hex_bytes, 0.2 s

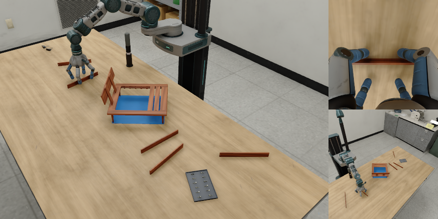R -514 961 1595, 0 100 0, -100 0 -2, 97, tips 0 -58 157, 58 0 157, 0 58 157, -58 0 157. Base. Camera 1746, 0 61 79, 100 0 0

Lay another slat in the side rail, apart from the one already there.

80280082480080080063E800800800800800800800800800800800800800800800
